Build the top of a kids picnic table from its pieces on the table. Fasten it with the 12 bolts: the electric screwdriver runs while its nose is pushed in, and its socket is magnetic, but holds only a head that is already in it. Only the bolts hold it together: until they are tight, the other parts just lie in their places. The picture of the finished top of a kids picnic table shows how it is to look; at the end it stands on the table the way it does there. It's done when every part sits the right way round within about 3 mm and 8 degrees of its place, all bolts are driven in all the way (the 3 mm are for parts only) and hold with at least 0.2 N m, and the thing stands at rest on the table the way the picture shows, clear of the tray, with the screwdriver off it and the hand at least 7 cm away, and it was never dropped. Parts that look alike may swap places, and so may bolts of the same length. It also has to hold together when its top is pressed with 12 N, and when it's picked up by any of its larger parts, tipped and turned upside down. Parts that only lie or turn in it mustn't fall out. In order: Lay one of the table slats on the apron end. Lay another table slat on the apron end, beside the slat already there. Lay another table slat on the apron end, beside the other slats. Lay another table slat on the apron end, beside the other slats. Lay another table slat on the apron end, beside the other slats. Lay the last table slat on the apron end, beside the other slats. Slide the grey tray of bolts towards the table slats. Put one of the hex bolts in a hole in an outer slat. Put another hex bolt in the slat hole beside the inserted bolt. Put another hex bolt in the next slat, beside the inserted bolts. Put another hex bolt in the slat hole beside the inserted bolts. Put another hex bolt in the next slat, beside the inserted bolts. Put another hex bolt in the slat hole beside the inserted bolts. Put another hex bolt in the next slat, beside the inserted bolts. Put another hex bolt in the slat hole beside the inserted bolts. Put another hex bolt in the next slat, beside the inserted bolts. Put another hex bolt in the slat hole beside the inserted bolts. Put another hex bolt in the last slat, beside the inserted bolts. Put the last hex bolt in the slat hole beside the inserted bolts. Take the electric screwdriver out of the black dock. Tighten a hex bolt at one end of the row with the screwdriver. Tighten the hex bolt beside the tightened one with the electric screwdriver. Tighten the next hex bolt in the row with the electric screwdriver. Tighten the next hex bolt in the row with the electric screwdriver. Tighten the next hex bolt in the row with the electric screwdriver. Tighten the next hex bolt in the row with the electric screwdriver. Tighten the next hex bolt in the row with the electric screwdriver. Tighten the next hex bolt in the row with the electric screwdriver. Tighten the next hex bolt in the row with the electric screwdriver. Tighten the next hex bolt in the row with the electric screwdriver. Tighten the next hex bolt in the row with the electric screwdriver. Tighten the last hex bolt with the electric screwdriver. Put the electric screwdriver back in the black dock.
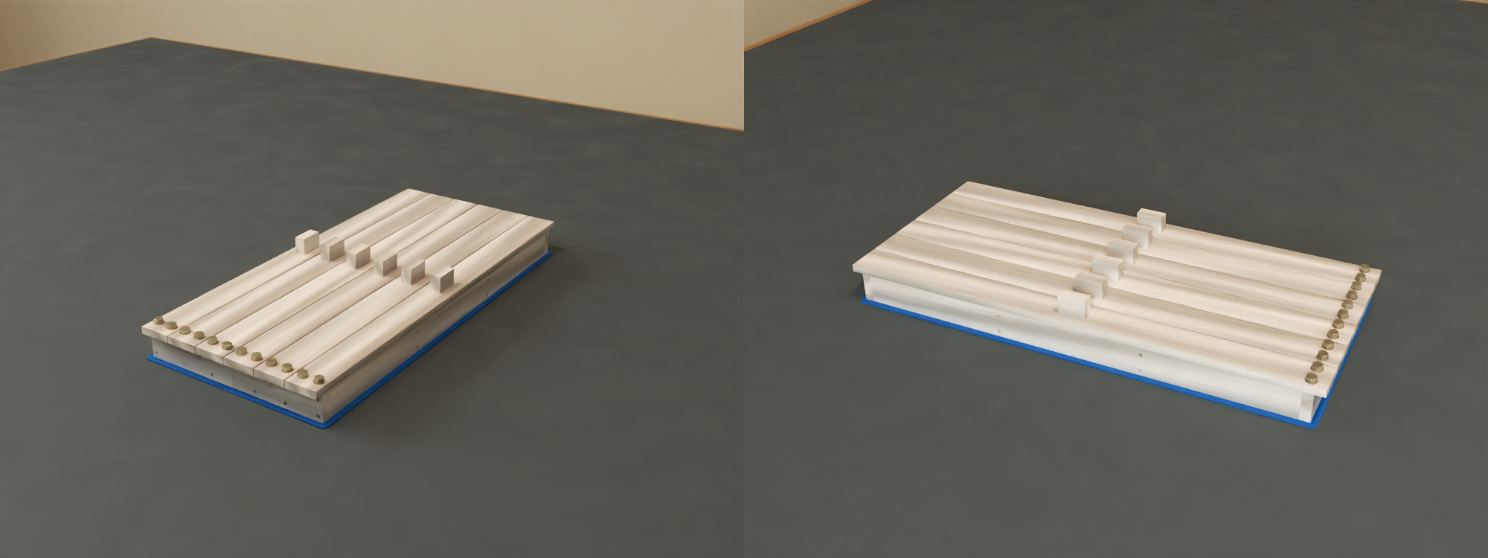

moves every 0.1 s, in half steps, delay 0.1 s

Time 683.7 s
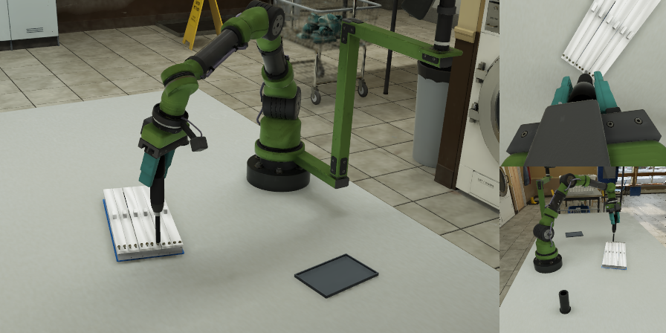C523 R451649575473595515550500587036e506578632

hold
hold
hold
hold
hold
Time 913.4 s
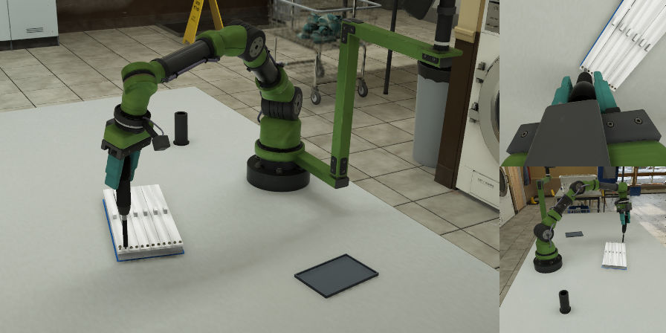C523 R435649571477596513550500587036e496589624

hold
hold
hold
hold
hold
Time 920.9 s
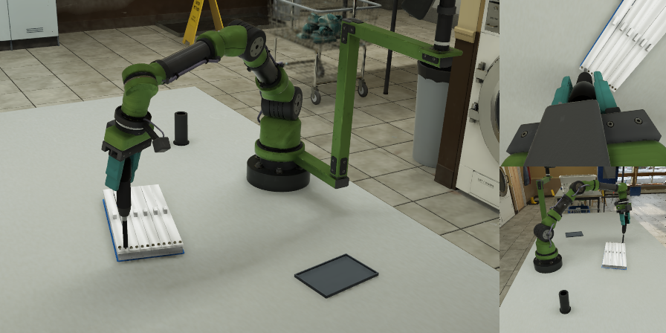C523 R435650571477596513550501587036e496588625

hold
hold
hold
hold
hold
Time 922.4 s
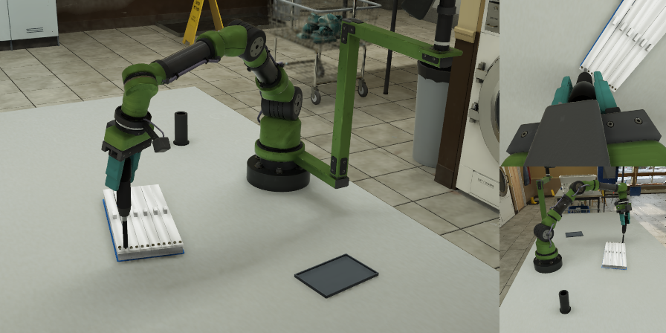C523 R435650571477596513550501587036e496588625

R500510500
hold
hold
R502510501
hold
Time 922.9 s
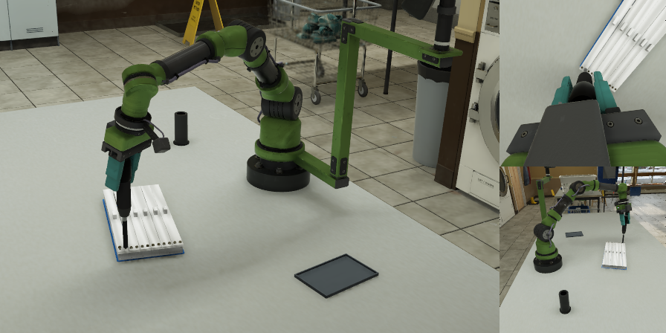C523 R435650571477597513550501587036e496588625

R500510500
R500510500501500498500
hold
hold
R502510501
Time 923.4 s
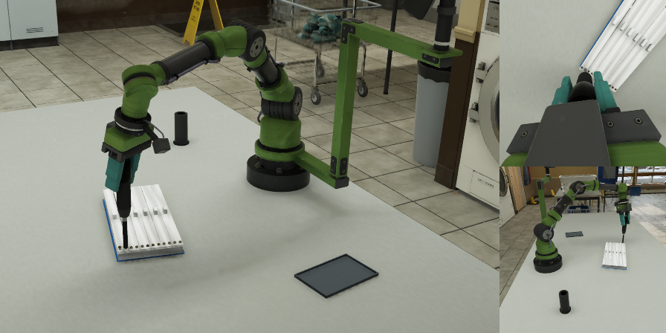C523 R435651571477597513550501587036e496588625

hold
R502512501
hold
R500510500
hold
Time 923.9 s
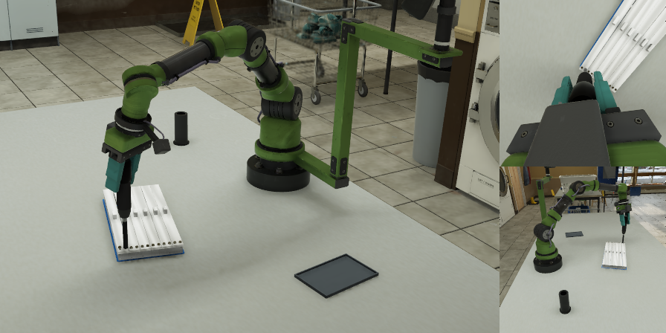C523 R435651571477596513550501587036e496588625

hold
R502510501
hold
R502512501
hold
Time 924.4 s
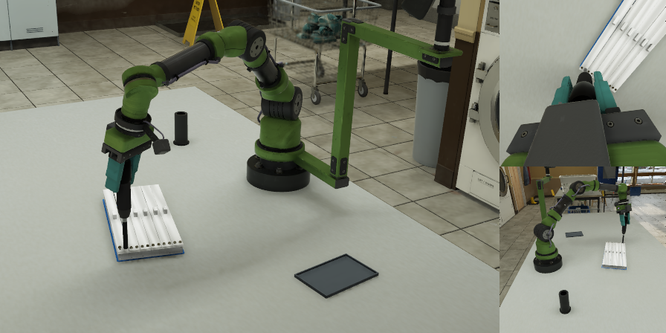C523 R435651571477596513550501587036e496588625

hold
hold
hold
hold
hold
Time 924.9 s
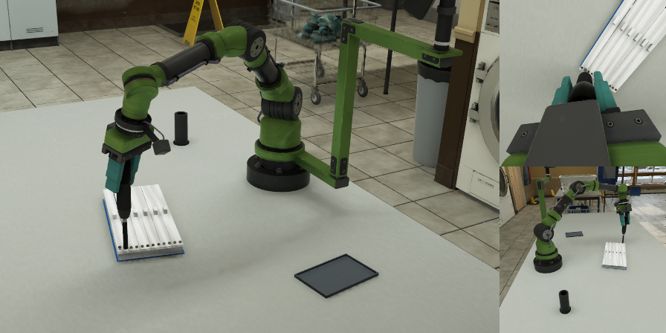C523 R435651571477596513550501587036e496588625

hold
hold
R502512501
hold
hold
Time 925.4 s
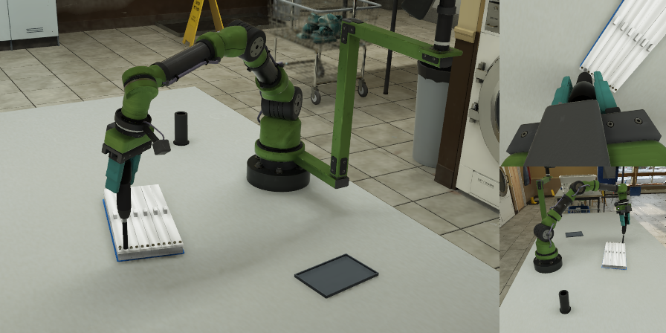C523 R435651571477596512550501587036e496588625

hold
hold
hold
hold
hold
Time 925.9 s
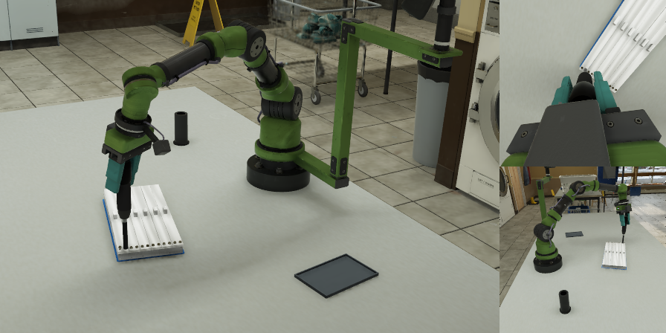C523 R435651571477596513550501587036e496588625

hold
hold
hold
hold
hold
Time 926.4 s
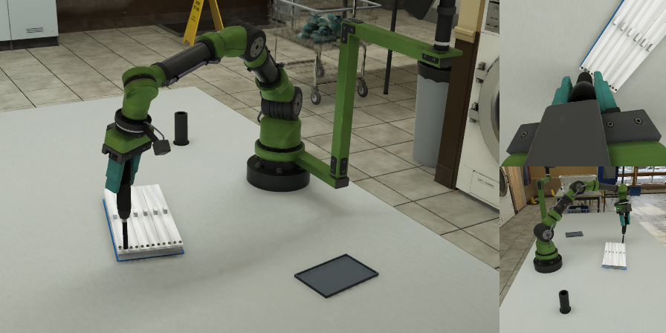C523 R435651571477596513550501587036e496588625

hold
hold
hold
hold
hold
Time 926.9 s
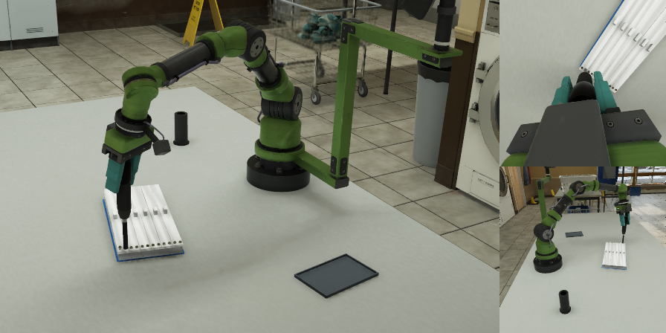C523 R435651571477596513550501587036e496588625

hold
hold
hold
hold
hold
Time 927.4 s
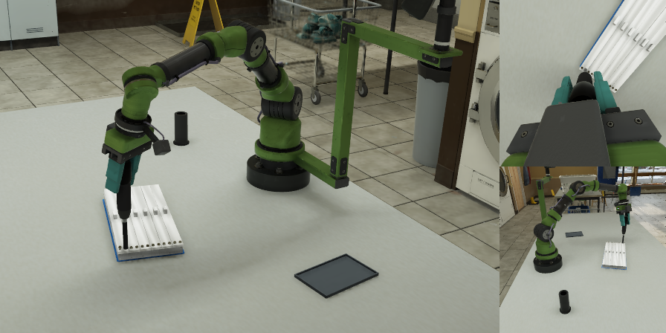C523 R435651571477596513550501587036e496588625

hold
hold
hold
hold
hold
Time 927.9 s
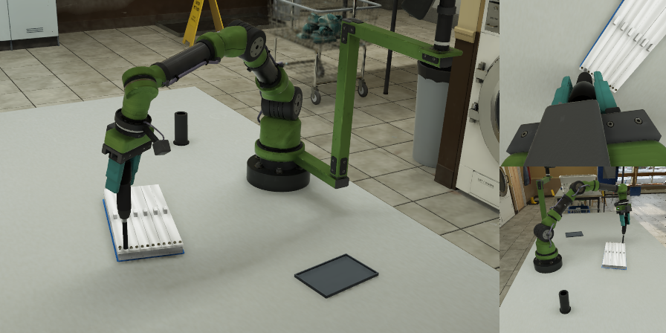C523 R435651571477596513550501587036e496588625

hold
hold
hold
hold
hold
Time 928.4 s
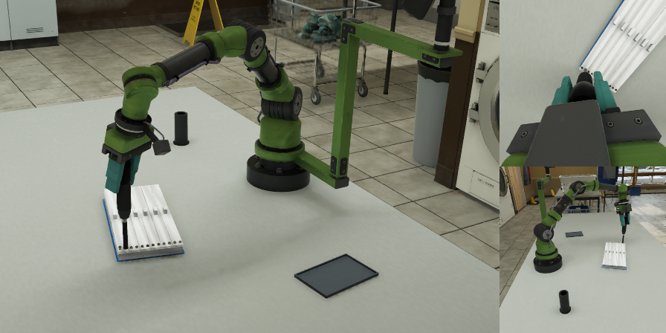C523 R435651571477596513550501587036e496588625

hold
hold
hold
hold
hold
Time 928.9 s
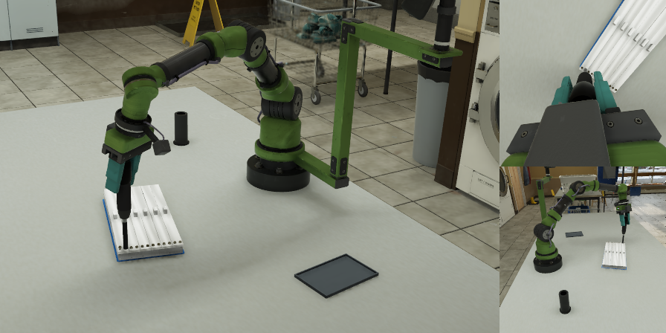C523 R435651571477596513550501587036e496588625

hold
hold
hold
hold
R500508500501498498500
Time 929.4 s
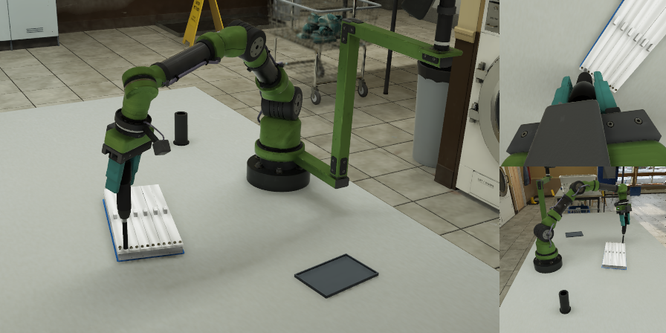C523 R435651571477596513550501587036e496588625

R500502500501492498500
R501498498500488500500
R501492498
R499490497
R499486497499502497500
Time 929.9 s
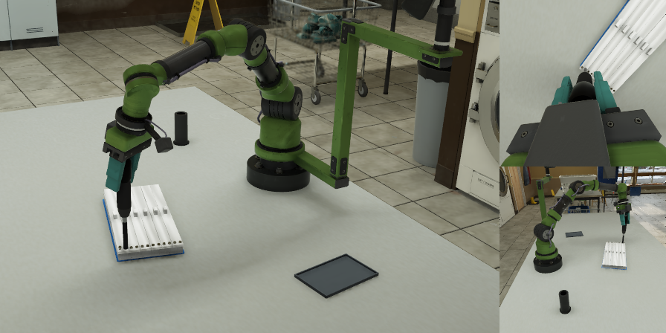C523 R435650570476596512545500589036e496588625

R498486499498504499500
R494490498500506500500
R489492495502506501500
R487496494502506501500
R489498495
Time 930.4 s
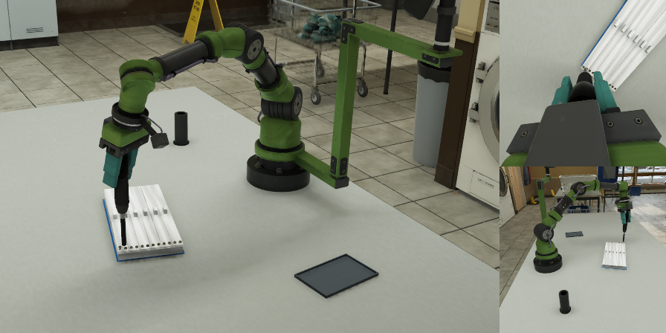C523 R433648570477597513548500588036e494590624

R494498498500502500500
hold
hold
hold
hold
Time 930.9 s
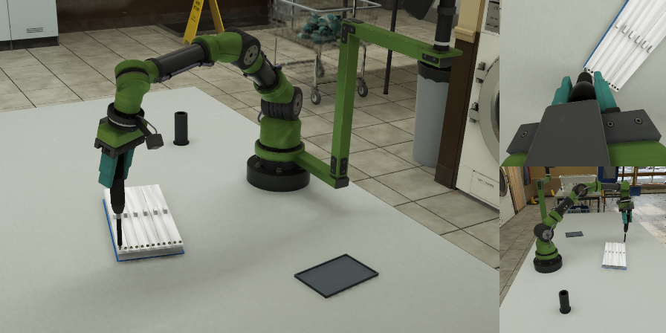C523 R432648569477596514550500587036e493592623

hold
hold
hold
hold
hold
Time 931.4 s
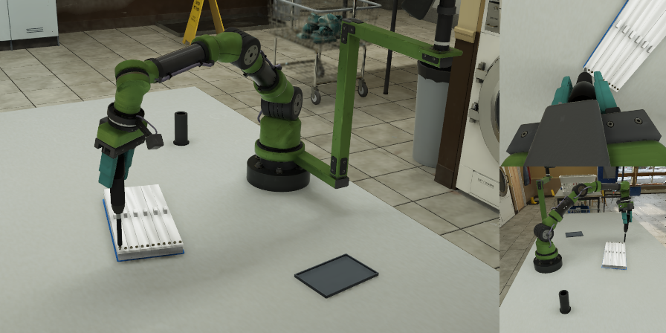C523 R432648569477596513550500587036e493592623

hold
hold
hold
hold
hold
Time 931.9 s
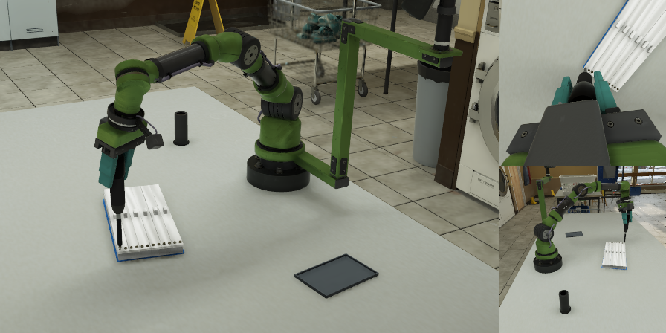C523 R432648569477596513550500587036e493592623

hold
hold
hold
hold
hold
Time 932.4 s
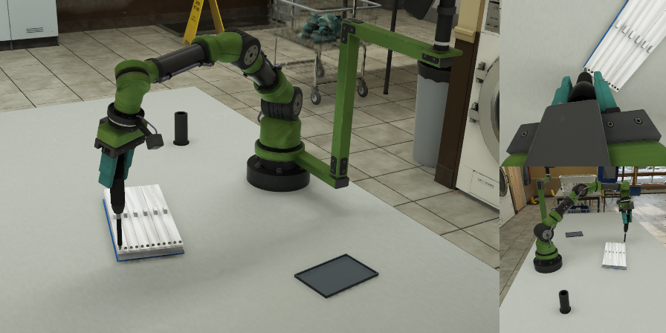C523 R432648569477596513550500587036e493592623

hold
hold
R500502500
R499504502
hold
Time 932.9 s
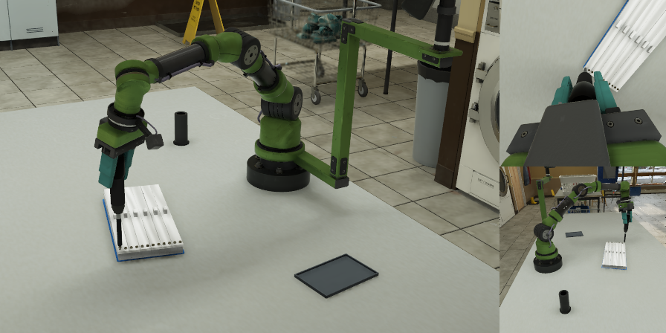C523 R432648569477596513550500587036e493592623

R502502501
R502502501
R500502500
R499504502
R501506503
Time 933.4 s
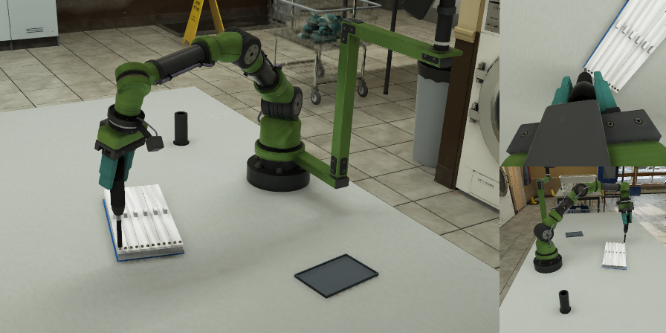C523 R432649570477596514550500587036e493592623

R501508503
R502506501
R502508501
hold
hold
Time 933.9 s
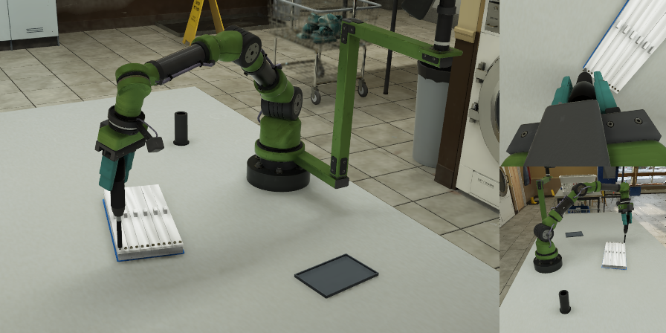C523 R432650570477596513550500587036e493591623

hold
hold
hold
hold
hold
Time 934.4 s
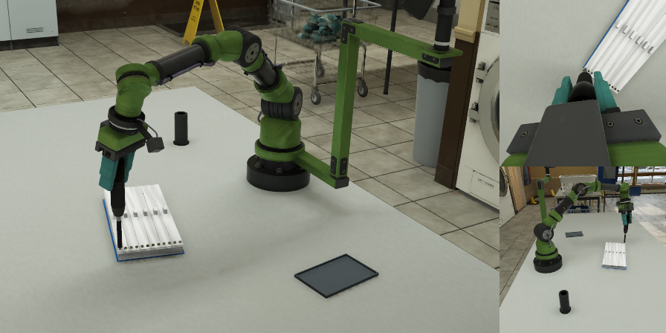C523 R432650570477596513550500587036e494591623

hold
hold
hold
hold
hold
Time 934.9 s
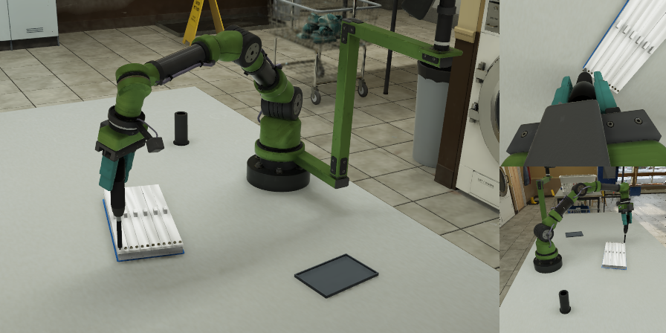C523 R432650570477596513550500587036e494591623

hold
hold
hold
hold
hold
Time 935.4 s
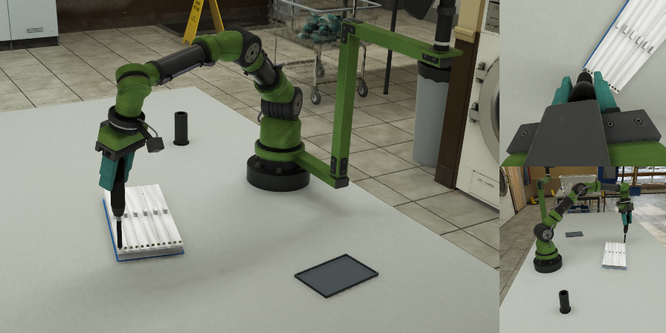C523 R432650570477596513550500587036e494591623

hold
hold
hold
R500508500
R500510500
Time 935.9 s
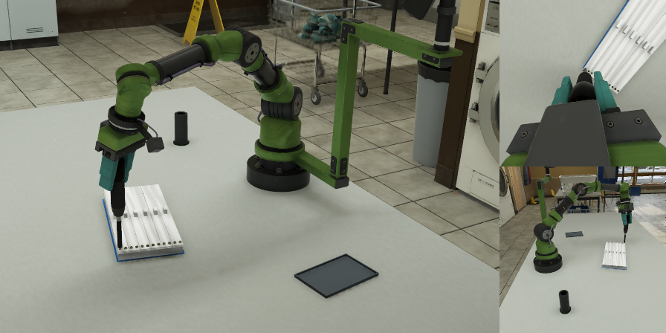C523 R432650570477596513550500587036e493591623

hold
hold
R502510501
hold
hold
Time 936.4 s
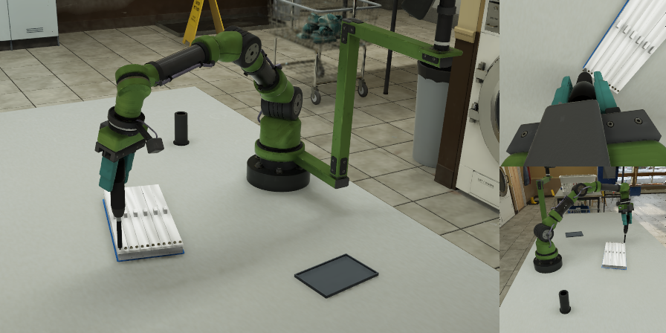C523 R432650570477596513550500587036e494591623

hold
R500510500
hold
hold
hold
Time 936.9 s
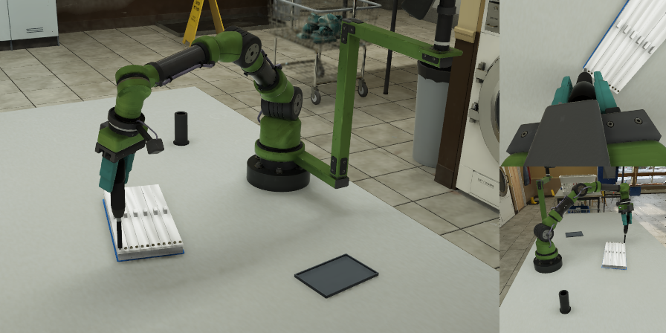C523 R432650570477596513550500587036e493591623

R502510501
hold
hold
R500510500
hold
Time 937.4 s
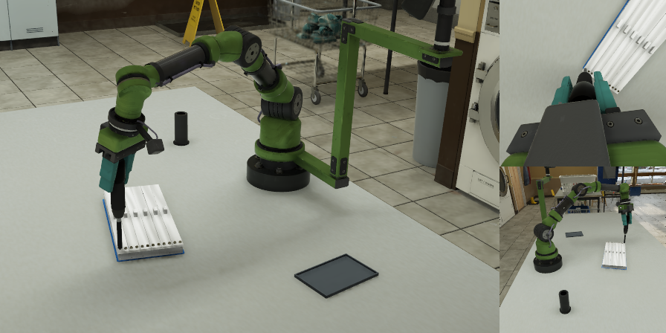C523 R432651570477596513550500587036e494591623

hold
hold
R502510501
hold
hold
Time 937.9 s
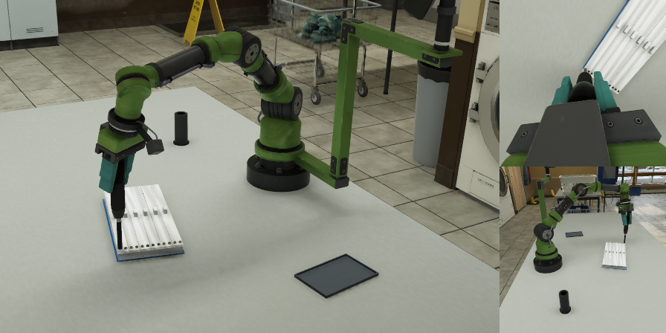C523 R432651570477596513550500587036e493591623

hold
R500510500
hold
hold
R502510501
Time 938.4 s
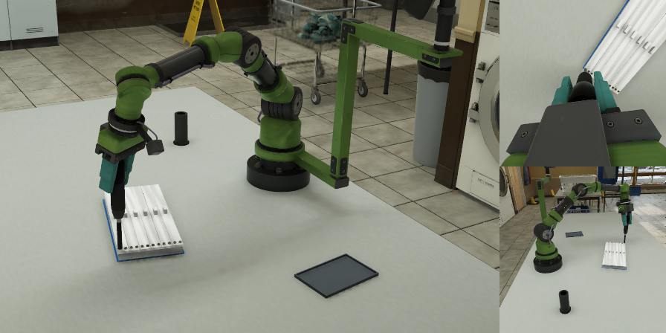C523 R432651570477596513550500587036e493591623

hold
hold
R500510500
hold
hold
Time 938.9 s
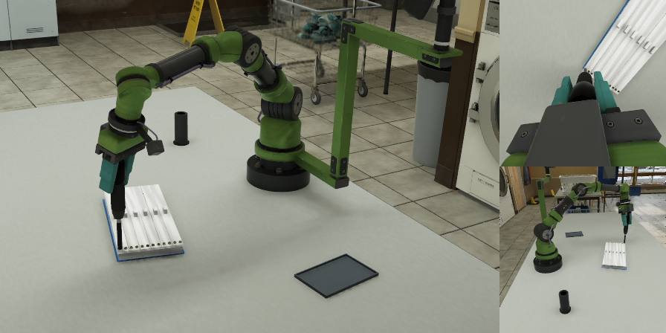C523 R432651570477596513550500587036e493591623

R502510501
hold
hold
hold
hold
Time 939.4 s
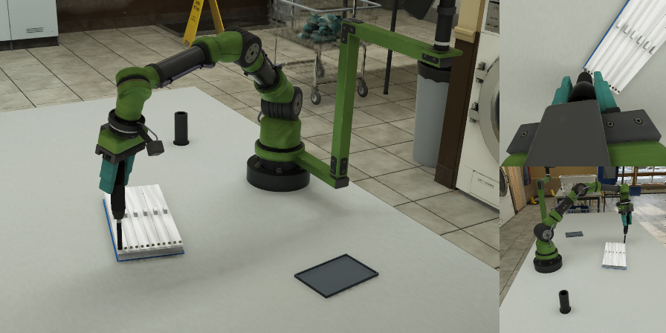C523 R432651570477596513550500587036e494591623

hold
Re505506492
hold
hold
hold
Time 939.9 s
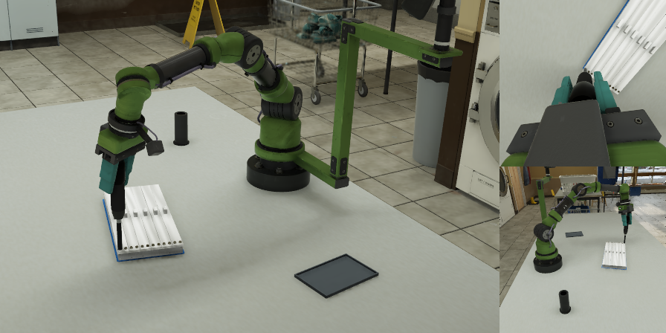C523 R432651570477596513550500587036e494592622

hold
hold
hold
hold
hold
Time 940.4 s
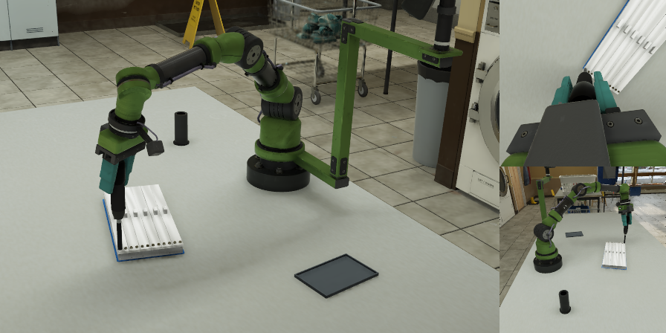C523 R432651570477596513550500587036e494592622

hold
hold
hold
hold
hold
